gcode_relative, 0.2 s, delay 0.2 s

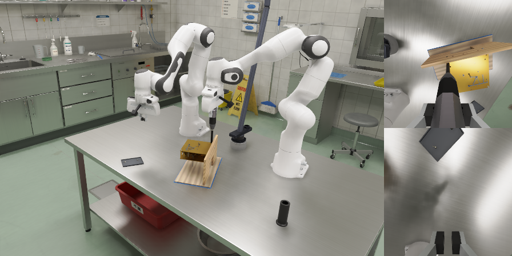R 443 -374 199, 0 0 -100, 34 -94 0, 10. L 305 23 305, 0 -1 -100, 97 25 0, 33. Camera 1508 967 858, -68 -62 -39, -68 73 3

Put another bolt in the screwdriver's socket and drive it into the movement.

T2 G91 G1 X0.0 Y0.0 Z0.0 A0.0 B0.0 C0.0 S0.0
